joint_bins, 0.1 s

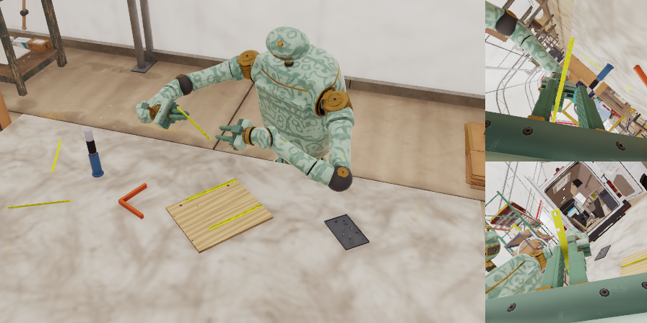R joints 83 41 -62 75 -33 90 -84, 575 -124 275, -25 93 26, 80 35 -49, 8. L joints 77 44 -62 127 85 -38 42, 490 -14 211, 26 -93 -26, 80 36 -48, 30. Torso joints 174. Base. Camera 1439 1148 1240, -53 -58 -61, -74 67 0

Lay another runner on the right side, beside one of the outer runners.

128 128 128 128 128 128 128 13 127 119 126 125 117 124 137 62 128 128 128 128
